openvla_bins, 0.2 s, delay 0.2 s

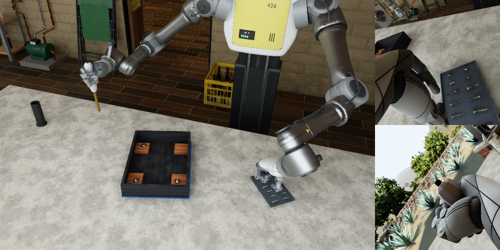R -338 -162 1151, 37 55 -75, -93 22 -30, 0, tips 23 65 114, 22 43 70, 6 43 70, -10 39 65. L 281 201 1092, 4 78 62, 56 50 -66, 9, tips 17 -32 122, 19 -66 124, 7 -47 80, -11 -43 71. Base. Camera 863, 0 -81 -59

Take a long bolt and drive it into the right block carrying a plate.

128 128 128 128 128 128 0 128 128 128 128 128 128 127 128 128 128 128 128 128 130 130 128 128 128 0 129 113 124 130 143 121 128 128 125 128 128 125 128 128 128
